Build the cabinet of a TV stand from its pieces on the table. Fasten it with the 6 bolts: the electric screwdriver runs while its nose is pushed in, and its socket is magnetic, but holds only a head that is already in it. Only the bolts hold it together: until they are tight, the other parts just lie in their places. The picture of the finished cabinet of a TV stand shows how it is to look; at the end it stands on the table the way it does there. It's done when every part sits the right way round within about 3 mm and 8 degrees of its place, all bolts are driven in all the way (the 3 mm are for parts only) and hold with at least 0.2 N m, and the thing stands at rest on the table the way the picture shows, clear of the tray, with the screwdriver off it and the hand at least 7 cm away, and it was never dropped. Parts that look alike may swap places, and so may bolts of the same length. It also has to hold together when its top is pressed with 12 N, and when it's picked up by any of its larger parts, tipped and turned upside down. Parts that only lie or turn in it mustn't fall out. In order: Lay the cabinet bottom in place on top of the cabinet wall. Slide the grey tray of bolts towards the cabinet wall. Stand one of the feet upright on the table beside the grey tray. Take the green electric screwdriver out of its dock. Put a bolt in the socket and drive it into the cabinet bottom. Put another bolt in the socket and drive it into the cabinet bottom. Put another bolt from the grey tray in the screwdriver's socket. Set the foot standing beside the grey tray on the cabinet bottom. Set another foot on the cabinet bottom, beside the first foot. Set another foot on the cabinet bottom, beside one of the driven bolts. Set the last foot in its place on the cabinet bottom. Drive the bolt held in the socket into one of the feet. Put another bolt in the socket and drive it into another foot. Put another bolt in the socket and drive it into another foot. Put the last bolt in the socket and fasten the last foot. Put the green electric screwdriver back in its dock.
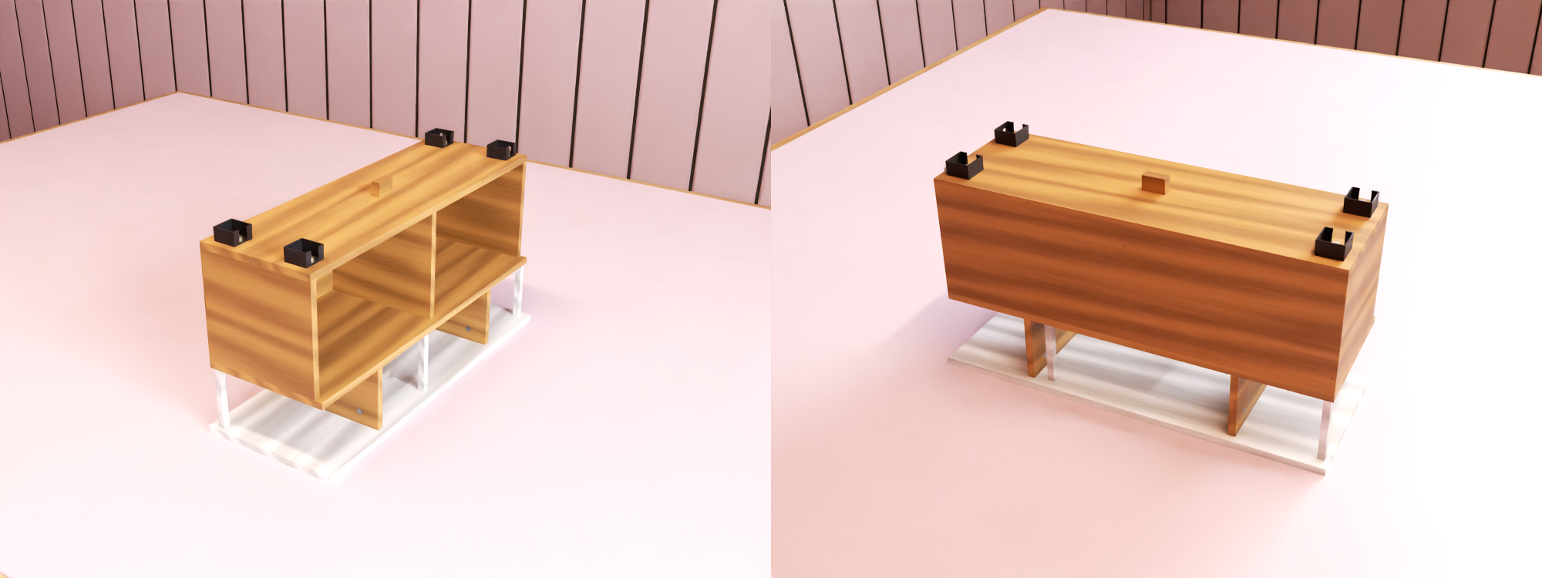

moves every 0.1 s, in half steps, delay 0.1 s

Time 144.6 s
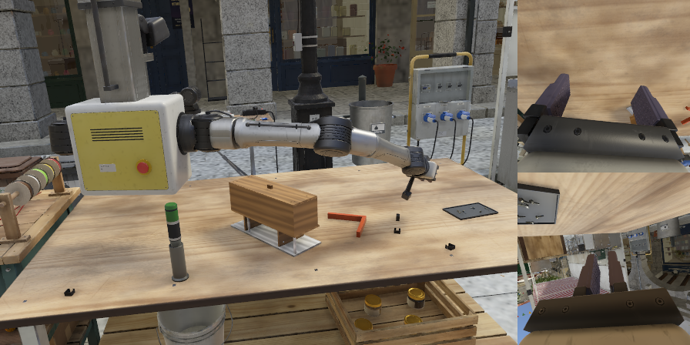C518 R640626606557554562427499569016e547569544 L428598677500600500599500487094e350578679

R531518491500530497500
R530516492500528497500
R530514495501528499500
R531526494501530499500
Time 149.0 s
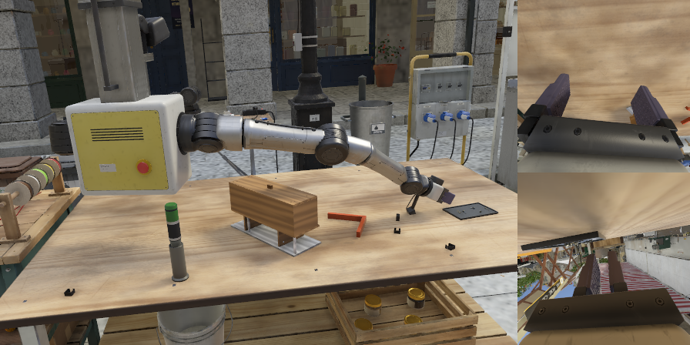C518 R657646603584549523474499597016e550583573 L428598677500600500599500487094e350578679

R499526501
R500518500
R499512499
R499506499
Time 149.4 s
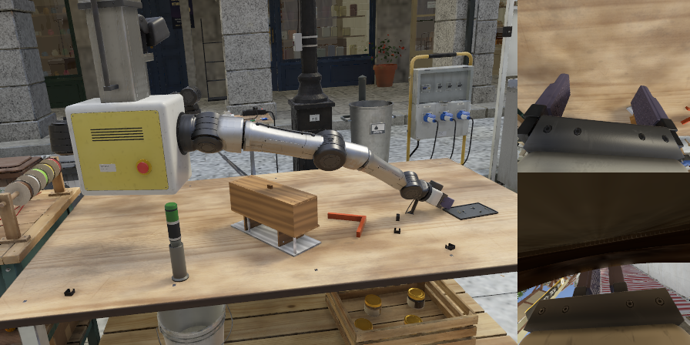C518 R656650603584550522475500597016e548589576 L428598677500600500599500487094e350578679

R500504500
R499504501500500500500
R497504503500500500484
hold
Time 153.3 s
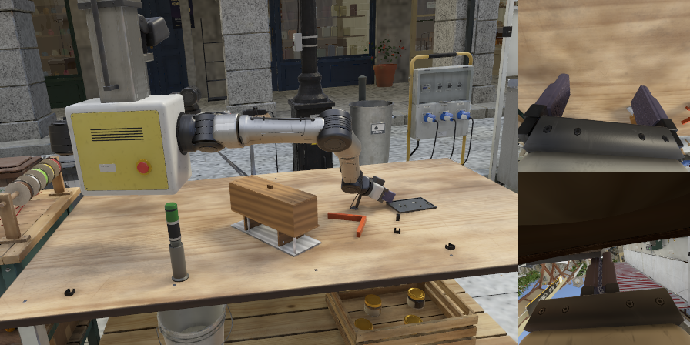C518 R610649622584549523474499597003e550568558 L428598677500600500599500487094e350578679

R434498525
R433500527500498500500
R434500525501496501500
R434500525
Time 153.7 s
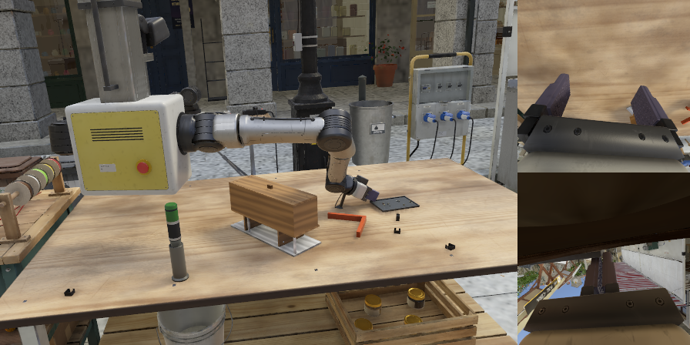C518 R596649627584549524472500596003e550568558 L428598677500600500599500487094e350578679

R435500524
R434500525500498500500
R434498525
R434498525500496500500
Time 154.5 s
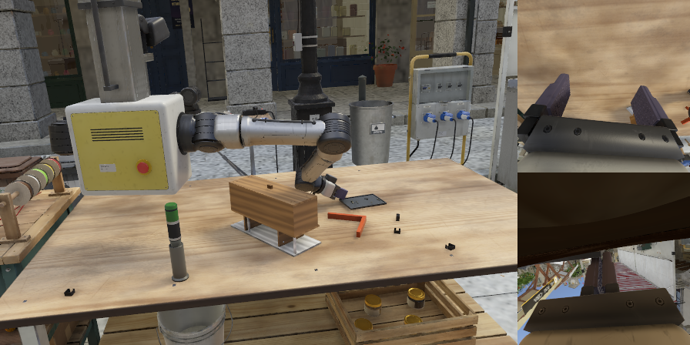C518 R569649636583549527470499595003e551572564 L428598676500600500599500487094e350578679

R433498524
R434498523501498501500
R435498521
R437500523500498500500
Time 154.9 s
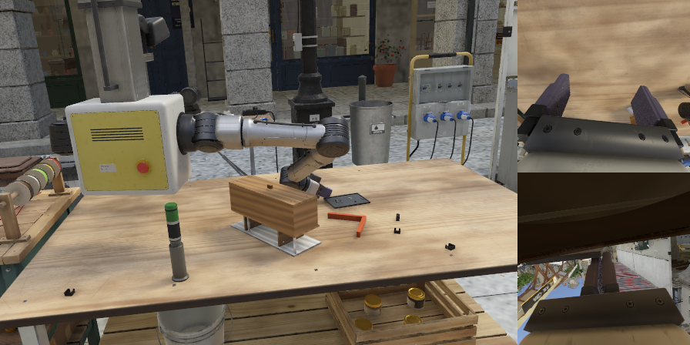C518 R555649640583549528469499595003e550576570 L428598677500600500599500487094e350578679

R445500520e498516540
R455498518500498500500
R466496515
R475498509
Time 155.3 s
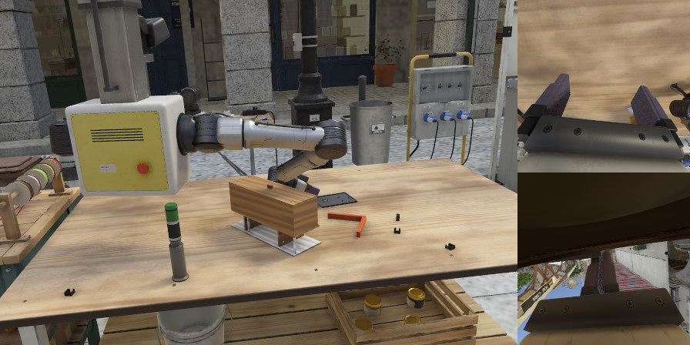C518 R544649644583549528468499595003e550580578 L428598677500600500599500487094e350578679

R487502505
R494504503
R499506501
R499508501501500501514
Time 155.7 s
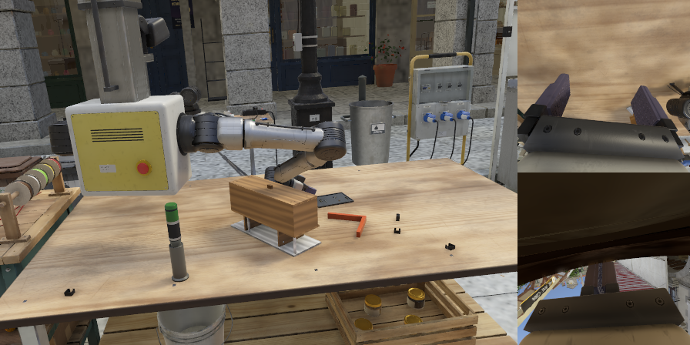C518 R542650644583548529468499595003e549582580 L428598676500600500599500487094e350578679

R499506501500500500513
hold
hold
hold
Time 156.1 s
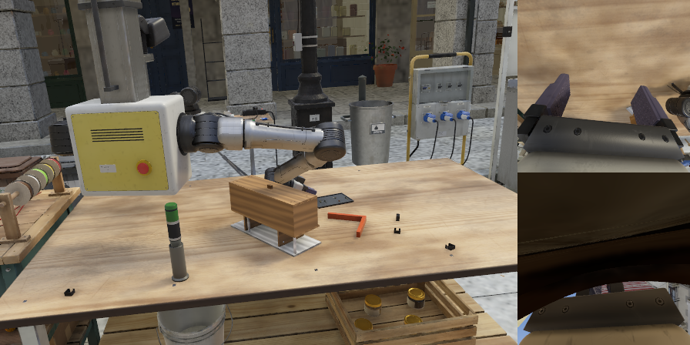C518 R542650645583548529468499595015e549582581 L428598677500600500599500487094e350578679

hold
hold
hold
hold
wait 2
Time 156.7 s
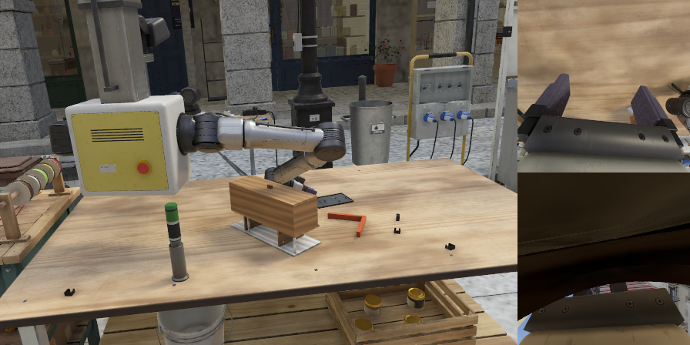C518 R542651644583548529468499595016e549582581 L428598677500600500599500487094e350578679

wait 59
R500490500
R500476500501500501516
R506458497500502503500
R513444490500506503500
R532444467497522509500
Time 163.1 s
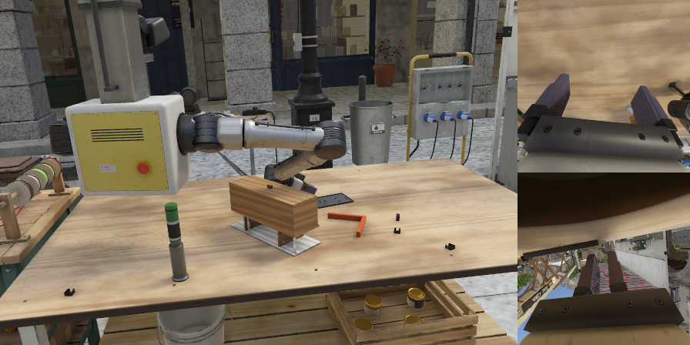C518 R542646644582549528468498595016e550580578 L428598677500600500599500487094e350578679

R555452442496540516500
R569466428498558523500
R569478425501568525500
R562488429503574528500
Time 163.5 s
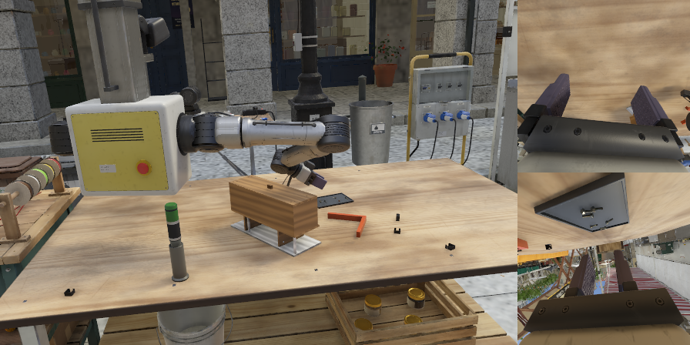C518 R552636634581558506494498600032e551573567 L428598677500600500599500487094e350578679

R555490434506576528500
R550492440510576527500
R545494444515576525500
R540496450517574522500
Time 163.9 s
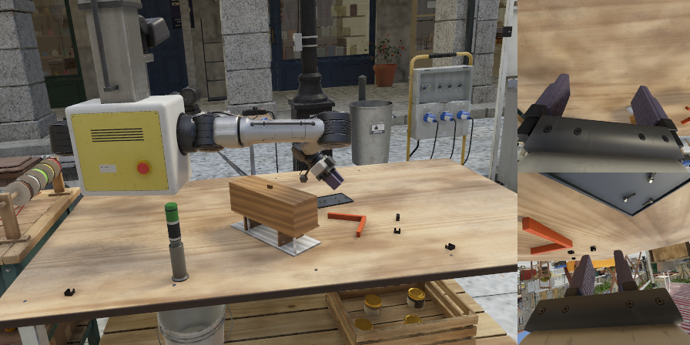C518 R565634621561574470547498588032e550568560 L428598677500600500599500487094e350578679

R539498454520574519500
R536500460522574518500
R536498462524576515500
R533498465529574511500
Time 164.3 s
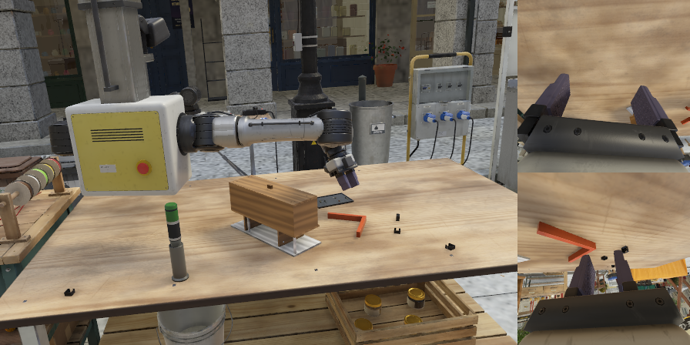C518 R574633611527586457586498551032e549566555 L428598677500600500599500487094e350578679

R532500467530574506500
R532502470528574502500e491498463
R533502474528574499500
R533502477528574494500
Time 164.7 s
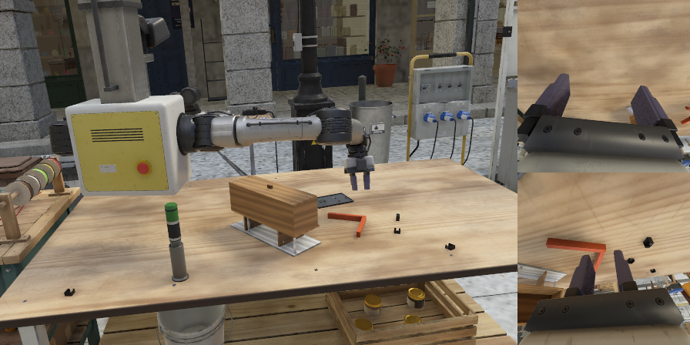C518 R581633604501595469600499499032e548564548 L428598677500600500599500487094e350578679

R533502477528574491500
R533504477527574487500e485498455
R533506477525574482500
R532508478522576480500
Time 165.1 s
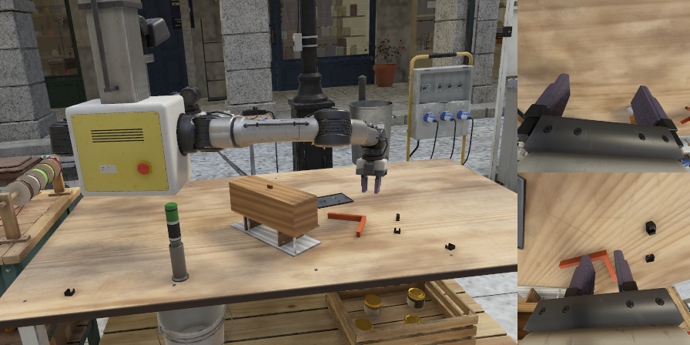C518 R588634599495599490585499447032e546564540 L428598677500600500599500487094e350578679

R533510477519574477500
R535508478516574474500
R533510477514574474500e490498476
R532514478509574473500
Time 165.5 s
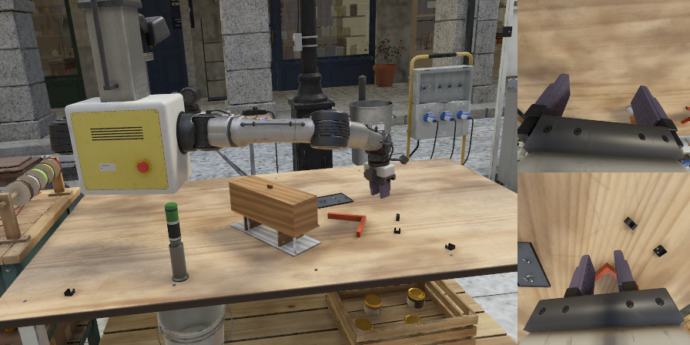C518 R595635594510599504545499411032e543562532 L428598677500600500599500487094e350578679

R532518478505576472500
R529528478499572472500
R526536478498566473500e510508521
R517540485498548479500
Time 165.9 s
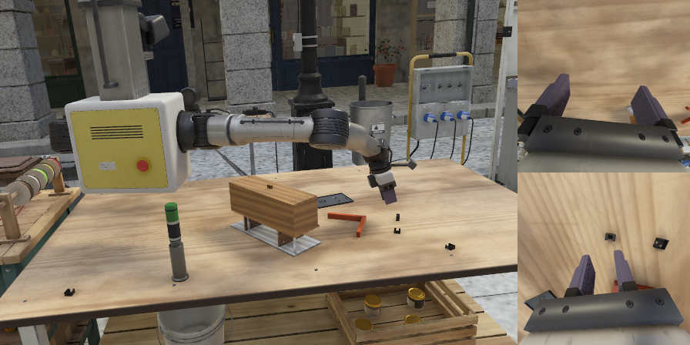C518 R602639589531595497494499400032e542561532 L428598677500600500599500487094e350577679

R507540493498526490500
R501528496
R501512499500502500500
hold
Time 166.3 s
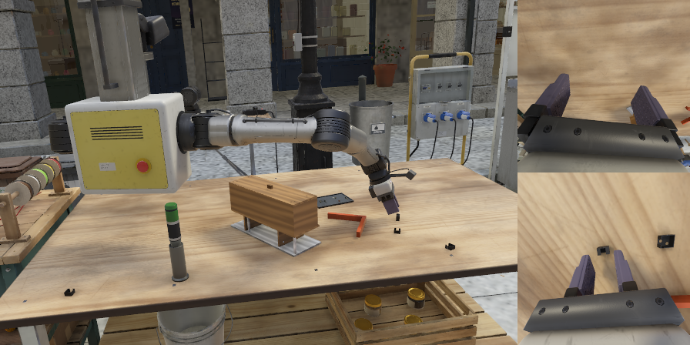C518 R604647587538592489471500404032e544563537 L428598677500600500599500487094e350578679

hold
hold
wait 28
R500506500
R500514500
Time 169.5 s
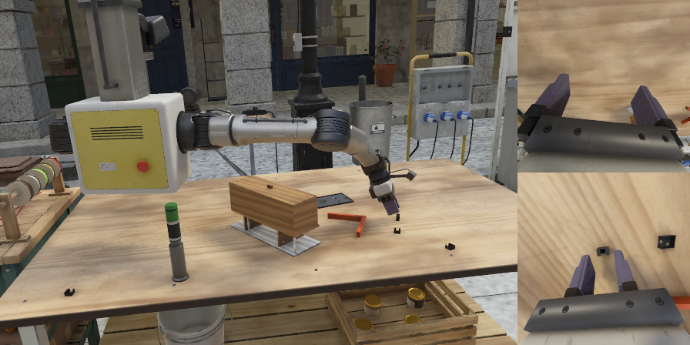C518 R604647587538592489471500404032e544563537 L428598677500600500599500487094e350578679

R500522500
R499524501
R499522501
R499516499
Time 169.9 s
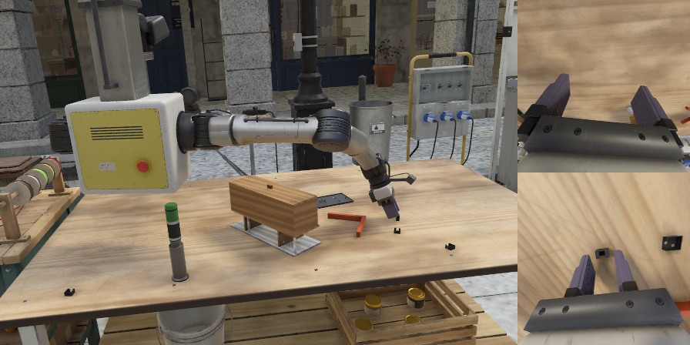C518 R604651587538592489471500404032e545564539 L428598677500600500599500487094e350578679

hold
R500502500
hold
R500500500500500500468
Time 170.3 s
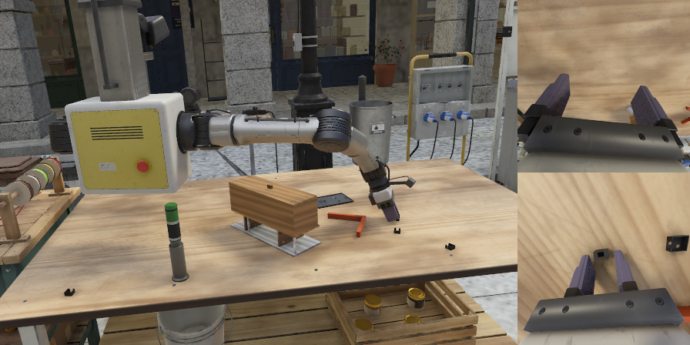C518 R604653587538592489471500404032e546564540 L428598677500600500599500487094e350578679

hold
hold
hold
hold
hold
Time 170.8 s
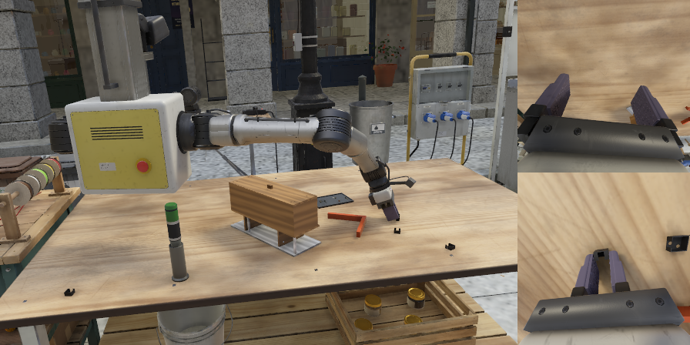C518 R604653587538592489471500404019e546564540 L428598677500600500599500487094e350578679

hold
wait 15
R500488500
R501470501
R497454503501500501500
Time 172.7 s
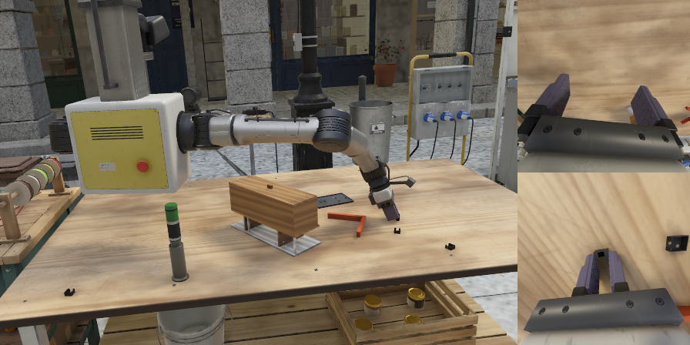C518 R604652587538592489471500404018e545564539 L428598677500600500599500487094e350578679

R486446506502496504500
R457452519505490518500e485494469
R426466534508482532500
R403478546508476544500
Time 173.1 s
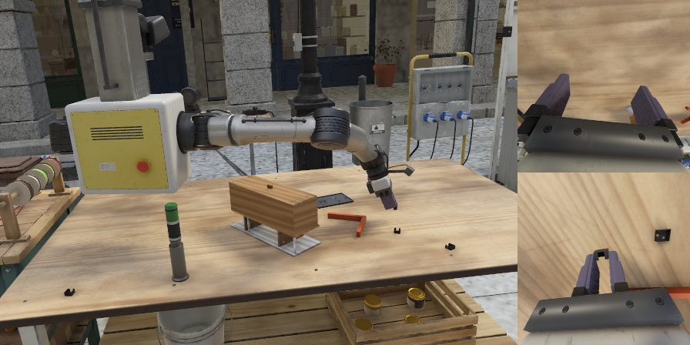C518 R600642589534594491474501403018e543562534 L428598677500600500599500487094e350578679

R392484552508472549500
R389492555507472551500e504512507
R389496555505472552500
R389496555503470552500
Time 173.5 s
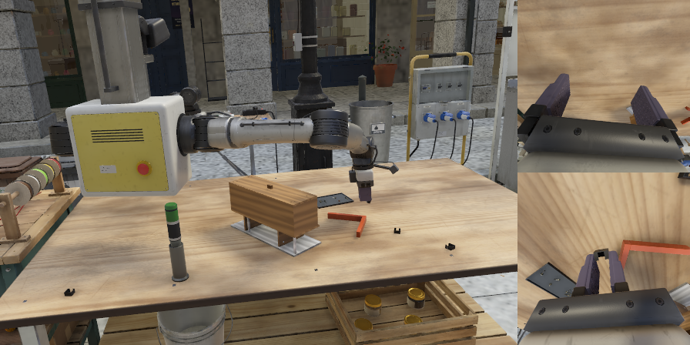C518 R579639598503600499492499400018e542563532 L428598677500600500599500487094e350578679

R389496555500470552500
R391494556497472552500
R392492558494472552500
R392492558490470551500
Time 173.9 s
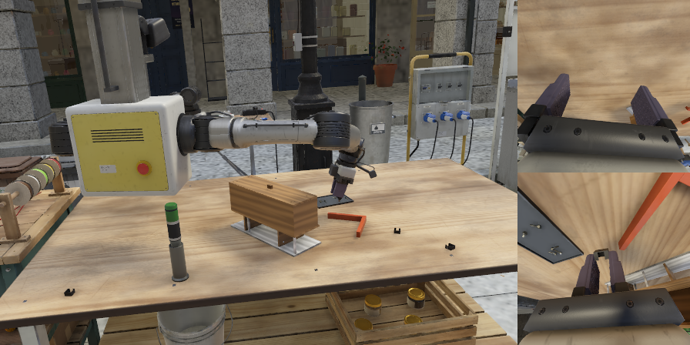C518 R557638609467594496513500401018e546565540 L428598677500600500599500487094e350578679

R394492556487470551500
R395494557484472551500
R401498557483472550500
R405510556481472546500e510526620
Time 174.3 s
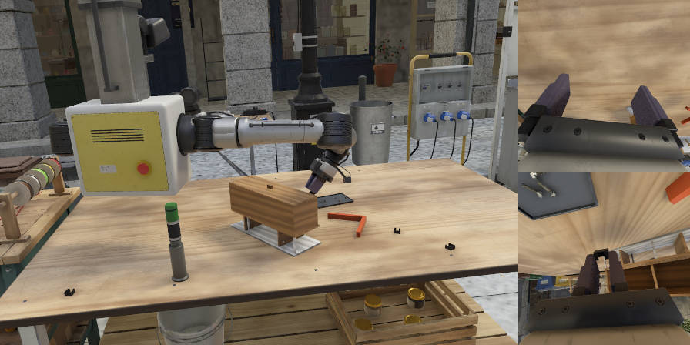C518 R535636621439576478533499406018e550569557 L428598677500600500599500487094e350578679

R412522554481474543500
R434540540484480531500
R461558523491488519500e490532577
R485554507
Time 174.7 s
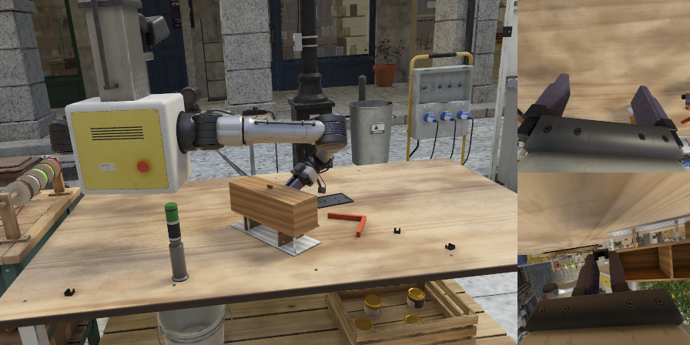C518 R517641631426551456551499414018e550576581 L428598677500600500599500487094e350578679

R497538503
R503526500
R501516501500500500515
R500508500500500500514
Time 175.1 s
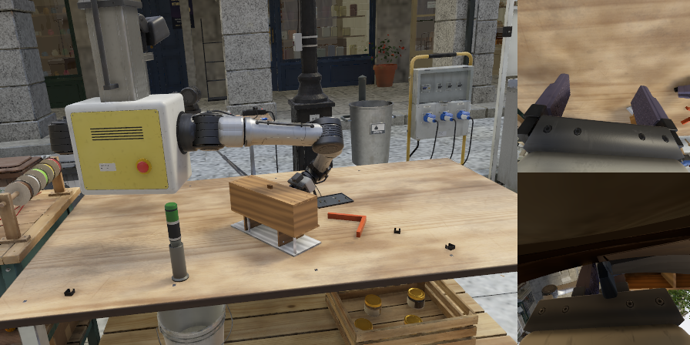C518 R515650632425548454552500415018e549579588 L428598677500600500599500487094e350578679

hold
hold
hold
hold
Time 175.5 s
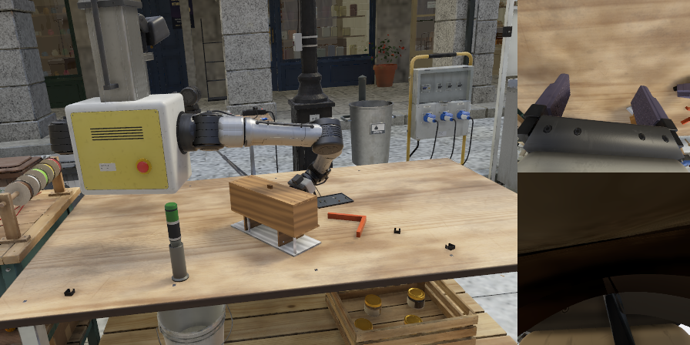C518 R515651632425548454552500415032e548580588 L428598677500600500599500487094e350578679

hold
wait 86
R500494500 L500504500
R500480500 L500512500e496500502
R496458502501500499500e507482481 L500512500e493492502
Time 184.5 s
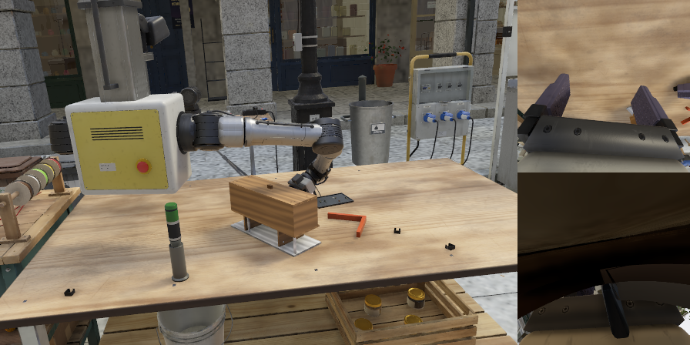C518 R515650632425548454552499415032e549579588 L428599677500600500599500487094e350578679

R489430503503500494500 L500498500e494480503
R479410508505502489500 L500484500
R464408515511504480500
R448412520515506473500
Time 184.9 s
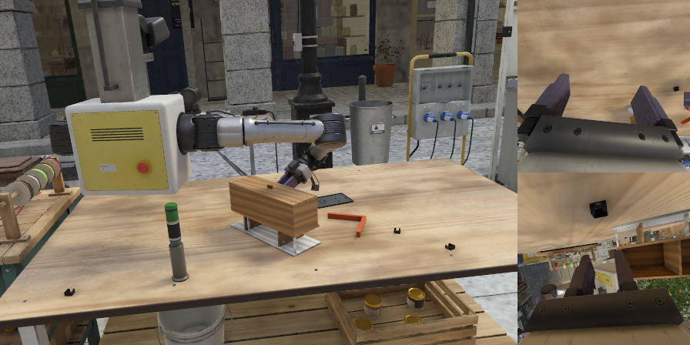C518 R512635633428554456551499414032e550574582 L428598677500600500599500487094e349575679

R438416527518506470500
R434420534519508466500
R434422540519508463500
R433424541520508461500
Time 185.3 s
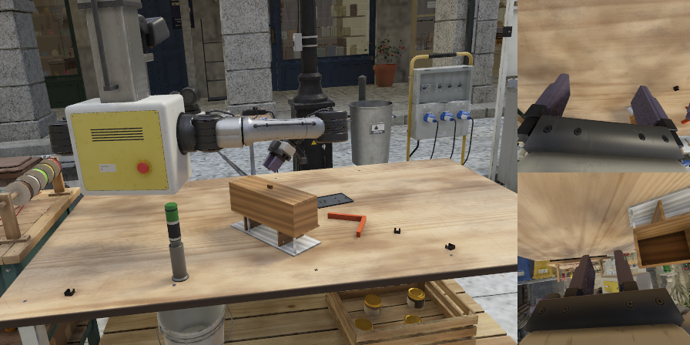C518 R499617639442575469547499412032e551569577 L428598677500600500599500487094e349575679

R433428544520508459500
R435430545520508459500
R435432548517508459500e484458587
R443438545516508463500 Le499494501
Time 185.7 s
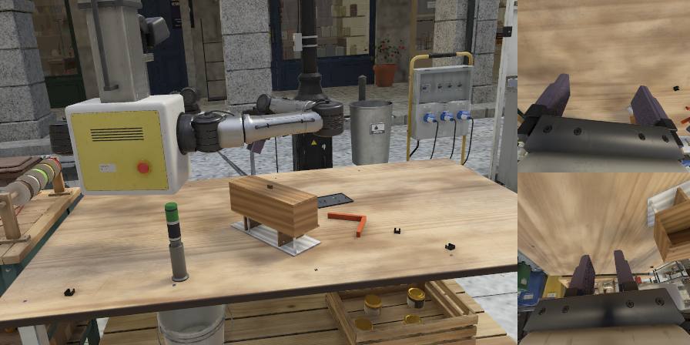C518 R485602648466593484542500409032e549565587 L428598677500600500599500487094e349575679

R458452535512506470500
R474470522508504483500
R489490509
R499498501501500499500
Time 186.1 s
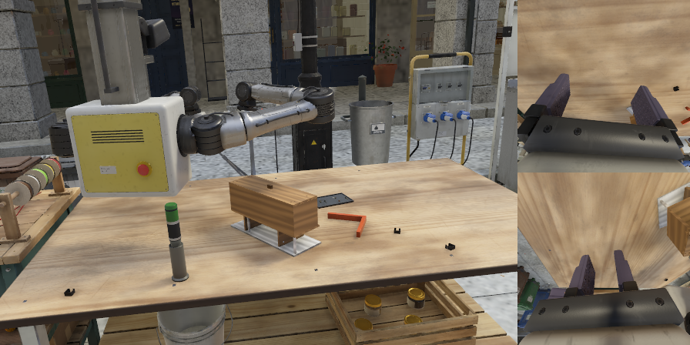C518 R477593654483598493538500407032e545557602 L428598677500600500599500487094e349574679

hold
R500500500500500500500
hold
L500498500
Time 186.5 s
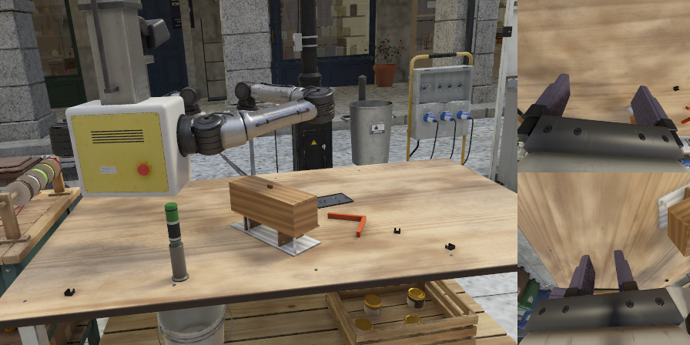C518 R477593654483598494538501407032e545556603 L428598677500600500599500487094e349574679

R500490500 L500490500
R500474500e499474501 L500474500e500474500
R499458501e499454501 L501458501e500456500
R500448503e501442501 L501448501e500444500
